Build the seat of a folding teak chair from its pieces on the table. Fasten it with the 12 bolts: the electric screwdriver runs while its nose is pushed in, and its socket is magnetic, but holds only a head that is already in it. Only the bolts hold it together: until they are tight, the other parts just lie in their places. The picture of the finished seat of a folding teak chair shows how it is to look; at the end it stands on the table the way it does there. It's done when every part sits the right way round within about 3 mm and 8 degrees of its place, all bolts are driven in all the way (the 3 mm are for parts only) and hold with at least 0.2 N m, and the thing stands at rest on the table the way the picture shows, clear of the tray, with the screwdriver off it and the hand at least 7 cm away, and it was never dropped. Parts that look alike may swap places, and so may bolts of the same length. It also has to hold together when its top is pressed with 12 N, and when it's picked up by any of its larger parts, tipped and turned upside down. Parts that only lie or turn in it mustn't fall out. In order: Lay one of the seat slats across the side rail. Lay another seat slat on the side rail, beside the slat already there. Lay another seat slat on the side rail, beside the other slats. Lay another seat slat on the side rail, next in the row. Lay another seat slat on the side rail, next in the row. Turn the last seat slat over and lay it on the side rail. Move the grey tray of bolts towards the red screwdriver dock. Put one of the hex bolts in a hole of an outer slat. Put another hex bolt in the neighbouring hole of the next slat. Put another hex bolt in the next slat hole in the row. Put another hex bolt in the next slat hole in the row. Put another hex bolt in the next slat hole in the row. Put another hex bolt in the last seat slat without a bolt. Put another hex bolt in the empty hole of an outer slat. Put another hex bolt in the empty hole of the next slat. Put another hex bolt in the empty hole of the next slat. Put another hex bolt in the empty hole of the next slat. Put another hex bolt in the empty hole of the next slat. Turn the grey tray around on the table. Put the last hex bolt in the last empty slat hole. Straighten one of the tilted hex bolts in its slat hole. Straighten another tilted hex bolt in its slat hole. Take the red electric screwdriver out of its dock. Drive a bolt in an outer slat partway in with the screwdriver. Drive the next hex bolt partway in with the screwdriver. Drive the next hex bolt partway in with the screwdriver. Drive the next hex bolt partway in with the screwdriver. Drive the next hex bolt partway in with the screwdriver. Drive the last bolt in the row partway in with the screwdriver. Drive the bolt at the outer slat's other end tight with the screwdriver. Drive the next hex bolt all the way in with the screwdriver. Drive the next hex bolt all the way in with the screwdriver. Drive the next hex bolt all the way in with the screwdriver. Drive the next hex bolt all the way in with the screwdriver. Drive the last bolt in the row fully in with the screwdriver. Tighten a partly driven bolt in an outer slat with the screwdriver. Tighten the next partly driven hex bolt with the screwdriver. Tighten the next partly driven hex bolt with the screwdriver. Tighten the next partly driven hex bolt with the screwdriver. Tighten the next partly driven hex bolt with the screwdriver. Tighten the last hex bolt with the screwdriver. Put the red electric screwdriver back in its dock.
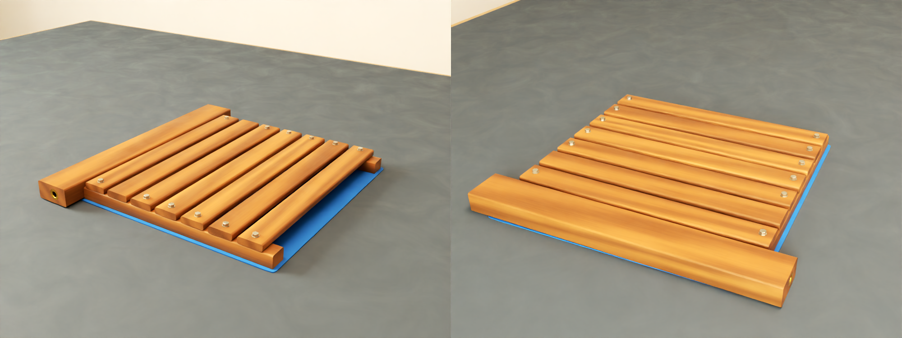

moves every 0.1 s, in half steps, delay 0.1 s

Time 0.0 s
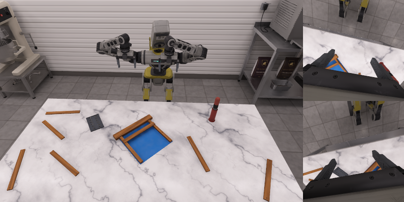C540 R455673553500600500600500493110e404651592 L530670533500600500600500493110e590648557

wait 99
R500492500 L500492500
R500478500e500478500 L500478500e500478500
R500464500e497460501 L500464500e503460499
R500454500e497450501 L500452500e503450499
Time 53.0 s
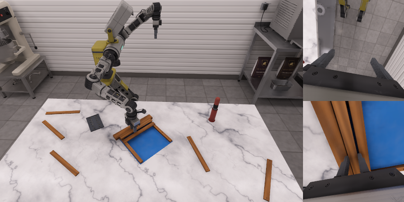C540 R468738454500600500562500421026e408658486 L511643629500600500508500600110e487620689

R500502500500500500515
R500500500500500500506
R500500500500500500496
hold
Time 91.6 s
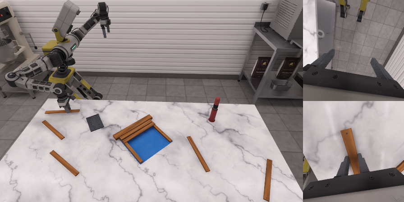C540 R340739507500600500505500400026e270666509 L407642637500600500507500600110e382620697

R541462465506486502500
R559478447506480502500
R570494436506476502500
R572498437506474502500
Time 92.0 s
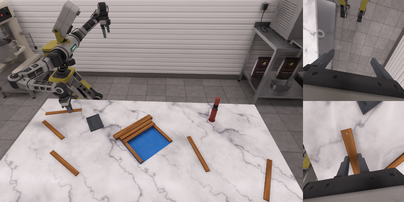C540 R350733497499600504517504402026e277666503 L407643637500600500507500600110e382621696

R570496436506474502500
R571496434506476502500
R571498432506476502500
R569498433506474502500
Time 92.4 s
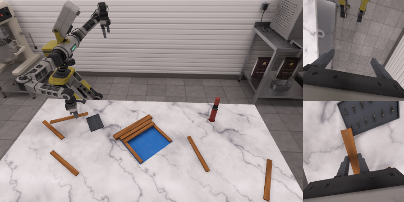C540 R366732483495600509535510407026e296665495 L407643637500600500507500600110e382621696

R567498433506474502500
R567496433504476502500
R564498435504476502500
R557500441504478502500e610494516
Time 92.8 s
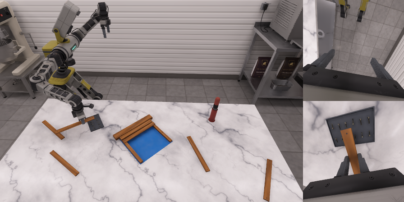C540 R381731468492599513552515416026e318664492 L407643637500600500507500600110e382621696

R544508456504484502500 Le500500500
R526522474500490500500e562508517
R510524487 Le500506496
Re510498502
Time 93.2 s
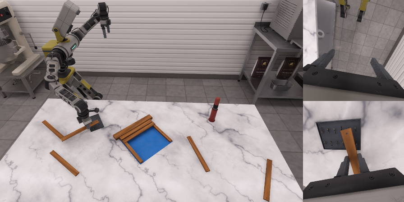C540 R389734460490598514561517423026e338665496 L407642637500600500507500600110e383620697

R498504499
R500498500500500500500
hold
hold
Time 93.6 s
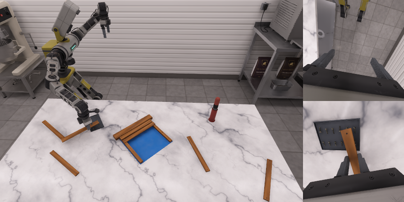C540 R389735460490599514561517423026e339665496 L407643637500600500507500600110e383620697

B501500500
B507500500
B516500500
B526500500
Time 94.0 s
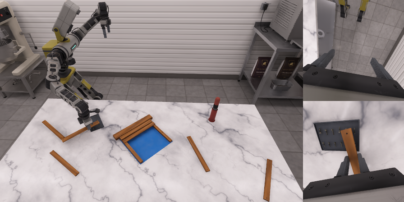C540 R391735460490599514561517423026e341665496 L409642637500600500507500600110e384620697

B535500500
B543500501
R502500501 B550500501
B556500501
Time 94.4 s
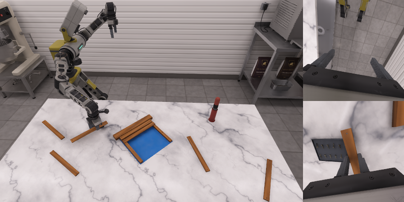C540 R408735459490599514561517423026e355665495 L425643636500600500507500600110e398620696

B561500500
B564500500
B566500501
B568500501
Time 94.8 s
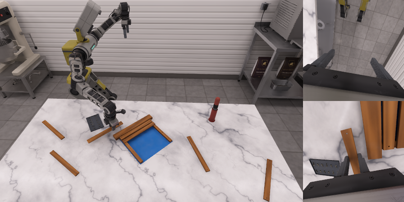C540 R435735457490599514561517423026e382665493 L453643634500600500507500600110e425620694

B567500501
B565500500
R498500499 B562500500
B558500501
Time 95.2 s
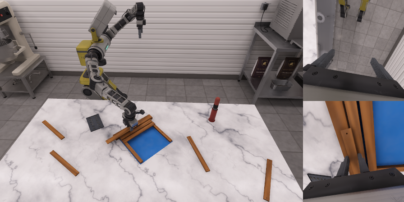C540 R465735455490599514561517423026e412665492 L483643632500600500507500600110e454620692

R500500500 B552500501
B545500500
B538500500
B530500500
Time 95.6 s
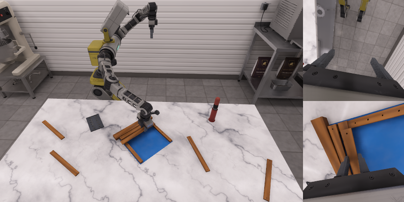C540 R488735454489598514562517423026e436665490 L505643631500600500507500600110e478620691

B521500500
B511500500
hold
hold
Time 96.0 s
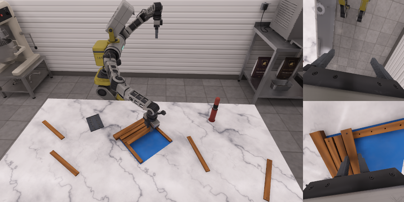C540 R496735454489598514562517423026e446665490 L513643631500600500507500600110e488620690

hold
R500500500
hold
hold
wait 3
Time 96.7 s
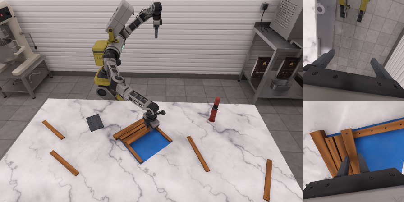C540 R495735454490599514562517423026e445665490 L512643631500600500507500600110e488620690

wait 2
R498504499
R492510499
R490516498500502500500
R490516498
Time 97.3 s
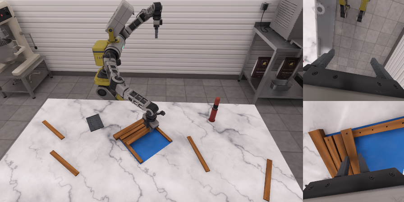C540 R494736453490599514561517423026e445665489 L512643631500600500507500600110e488620690

R493512497
R496510498
R500508500
hold
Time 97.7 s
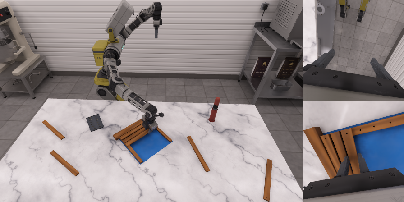C540 R493739453490599514561517423026e444666489 L512643631500600500507500600110e488620690

R500502500500500500514
R500502500500500500506
hold
hold
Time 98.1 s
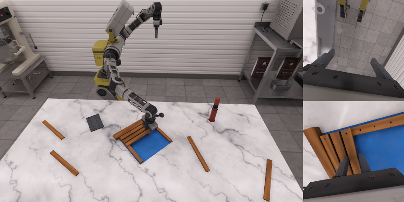C540 R493739453490599514561517423032e444666489 L512643631500600500507500600110e488620690

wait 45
R500494500
R498476499500502500500
R490464492499506497503
R470468479499518493500
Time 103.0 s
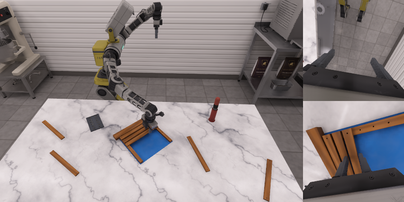C540 R493736453490599514560517422032e443665489 L512643631500600500507500600110e488620690

R447478465500528489507
R431488456502536486500
R426498454501542483505
R424500453501544483500
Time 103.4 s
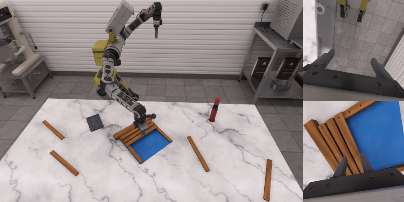C540 R480732445503599515542512410044e430663486 L512643631500600500507500600110e488620690

R422500453501544483506
R421502450499542482500
R421502450496542483500
R421500450495542485500e438502509
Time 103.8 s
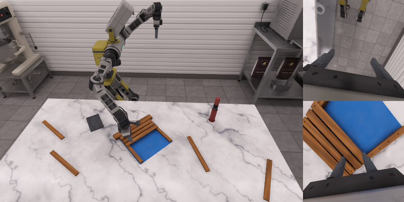C540 R463732434520597510511508401050e413662486 L512643631500600500507500600110e488620690

R419500449495542485500
R420500447494544484500
R420500447491544485500
R419502449488542486500
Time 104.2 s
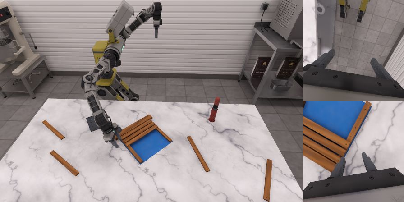C540 R445732423533594497478504402050e401662488 L512643631500600500507500600110e487621690

R421502450488542486500e459514515
R424502449490540487500 Le501496503
R435502453491534490500e482516508
R452502469494524493500 Le506492507
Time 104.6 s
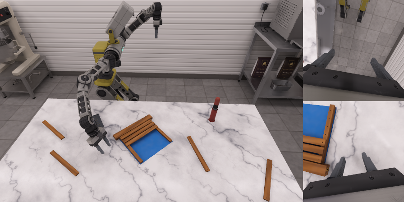C540 R428732412538590478450500414050e392663491 L512642631500600500507500600110e487621689

R471502481495516496500e492514503
R489500491 Le503494503
R496504498e500504500
Le497506497
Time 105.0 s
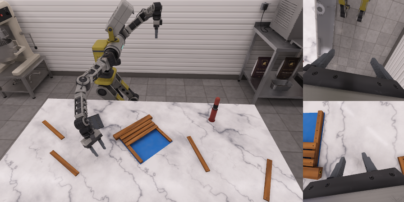C540 R423733408538588472441500419050e390666493 L512643631500600500507500600110e488619691

Re501496498
hold
hold
hold
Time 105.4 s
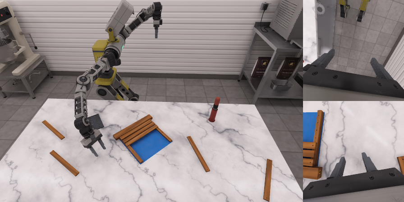C540 R423733408538588472442499419050e390666492 L512643631500600500507500600110e488619691

B498500500
B491500500
B480500500
B468500500
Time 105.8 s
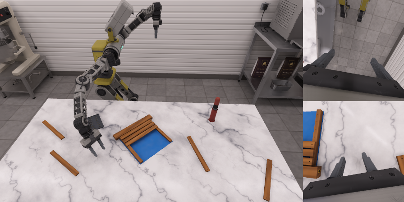C540 R420733408538588472442499419050e389666493 L510643631500600500507500600110e486619691

B458500500
B450500500
B443500500
B438500500
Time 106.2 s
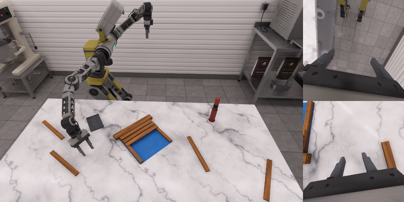C540 R401733410538588472442499419050e372666494 L490643632500600500507500600110e469619692

B436500500
B436500500
B438500500
B443500500
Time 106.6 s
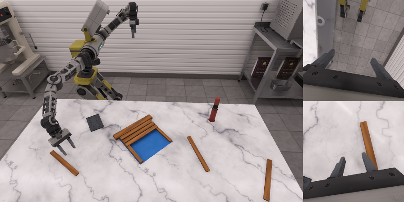C540 R372733411538588472442499419050e343666495 L462643634500600500507500600110e441619694

B450500500
B458500500
B467500500
B478500500
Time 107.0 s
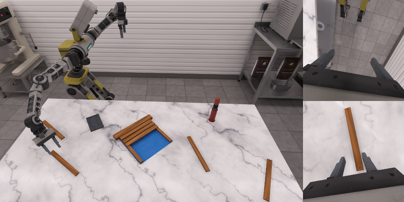C540 R351733413538588472442500419050e321666497 L440643635500600500507500600110e418619695

B490500500
hold
hold
hold
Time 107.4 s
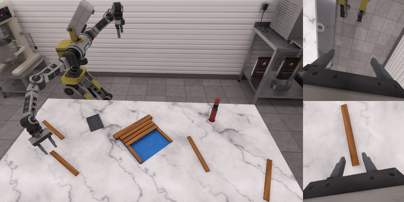C540 R347733413538588472442499419050e315666497 L437643636500600500507500600110e412619695

hold
hold
hold
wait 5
R500508500500500500496
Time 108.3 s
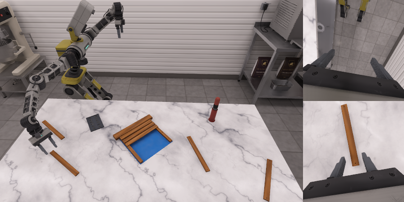C540 R347733413538588472442499419050e315666497 L437643636500600500507500600110e412619695

R499524502
R498536504500502500497
R499534502
R497528501
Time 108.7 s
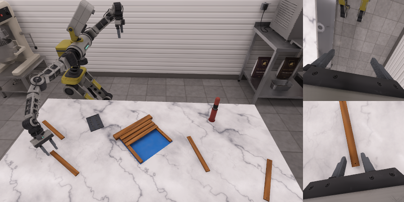C540 R347738413538588472441500419044e315668497 L437643635500600500507500600110e412619695

R500524500
R500516500
R500506500
hold
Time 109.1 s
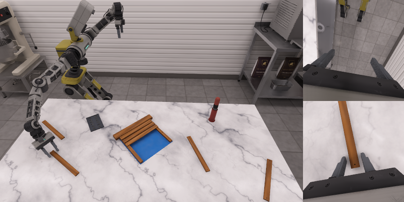C540 R347743413538588472441499419044e317671497 L437643635500600500507500600110e412619695

hold
R500500500500500500496
hold
R500500500500500500496
hold
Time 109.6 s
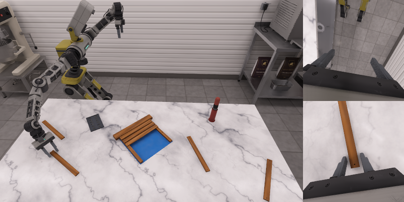C540 R347743413538588472441499419040e317671497 L437643636500600500507500600110e412619695

R500500500500500500496
hold
R500500500500500500496
hold
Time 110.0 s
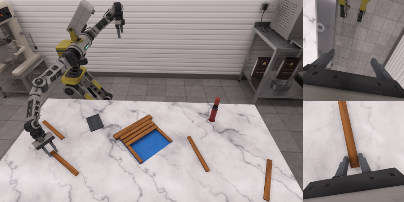C540 R347743413538588472441499419032e317671497 L437643636500600500507500600110e412619695

R500500500500500500496
hold
R500500500500500500496
hold
R500500500500500500496
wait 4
R494500504
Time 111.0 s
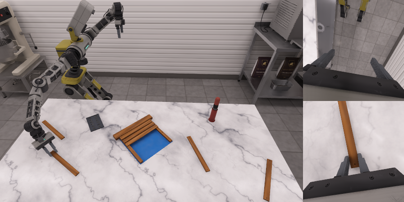C540 R347743413538588472441499419026e317671497 L437643636500600500507500600110e412619695

R479500515
R460500529
R447498539
R441498543
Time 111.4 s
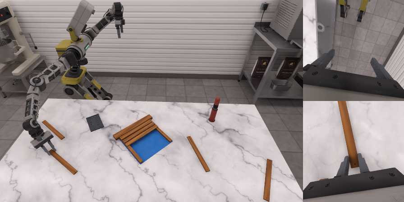C540 R342743417538588472441499419026e311669499 L437643636500600500507500600110e412619695

R440498545
R440498545
R439500544
R438500546
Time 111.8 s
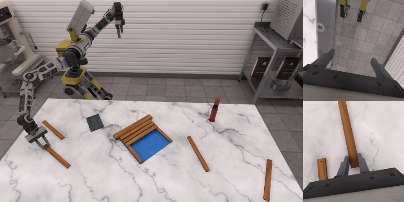C540 R329742426537588471441499419026e298666508 L437643636500600500507500600110e412619695

R437498547
R438498546
R439502544
R439504542
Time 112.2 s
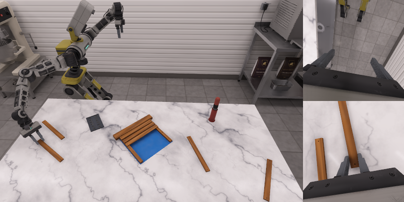C540 R315742437537588472441499419026e288664518 L437643636500600500507500600110e412619695

R441506543e479480530
R446504541e491456511 Le500500500
R455502531e499456502
R470502520502500501517e503474499 Le497506497
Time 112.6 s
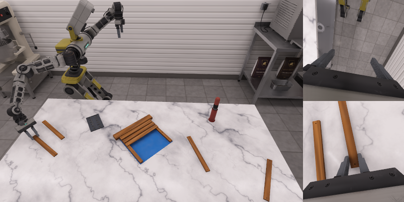C540 R302743446538588471441499419026e283659525 L436643636500600500507500600110e412619696

hold
hold
R502502501
hold
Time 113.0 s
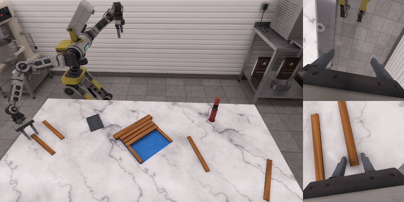C540 R298743449538588472441500419043e283656525 L436643636500600500507500600110e412619695

hold
hold
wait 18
R500500500500500500505
R502490501
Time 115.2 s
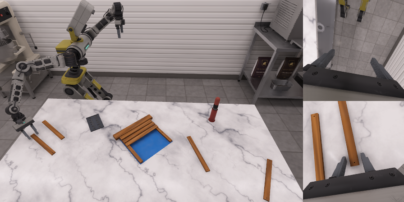C540 R298743449538588472441500419044e283655525 L437643636500600500507500600110e412619695

R503474499500500500497e503472499
R514464488506500507500 Le500500500
R532466474514500519500
R553476461519500527504
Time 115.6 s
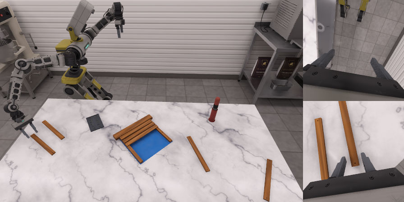C540 R300737447534591475441500419046e285650523 L436643636500600500507500600110e412619696

R560486455524500532500
R560492455524500532500
R556494458522500531500
R546494467517500527500
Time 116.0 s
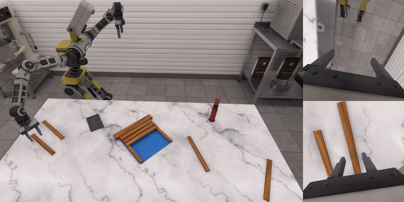C540 R313734437512599492441500419050e304642506 L437643635500600500507500600110e412619695

R534496480512500518500
R518498488507500509500
R506498496
hold
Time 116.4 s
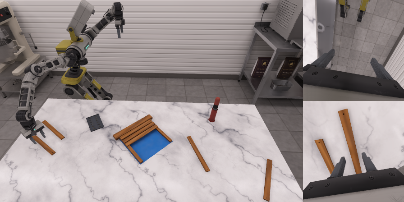C540 R319733433500600500441500419050e318645497 L437643636500600500507500600110e412619695

hold
hold
hold
R501500498e485510505
Re474518506
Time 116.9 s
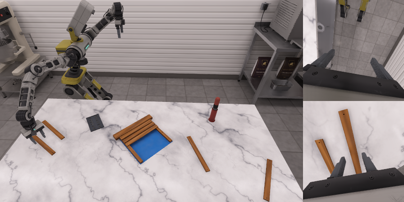C540 R319733433500600500441500419050e318644497 L437643636500600500507500600110e412619695

Re471522507
Re473524508
R500500500e475526509
Re476528510
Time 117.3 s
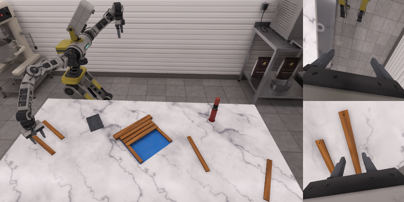C540 R320733433500600500441500419050e313649499 L437643636500600500507500600110e412619696

Re479530509
Re479532509
Re482534508
Re486536507
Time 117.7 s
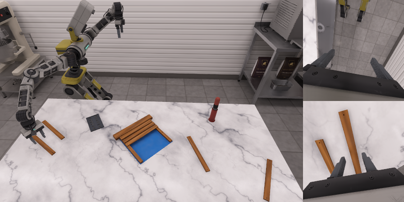C540 R320733433500600500441500419050e308656501 L437642635500600500507500600110e412619695

Re489532506
Le502498501
Re500504500
hold
